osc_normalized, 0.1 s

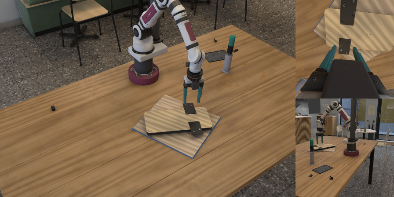R 391 13 95, 1 0 -100, -45 -89 0, 55. Camera 1183 -754 1045, -63 42 -65, 55 83 0

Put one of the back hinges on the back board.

[0.000, 0.012, 0.095, -0.001, -0.001, 0.013, 0.64]
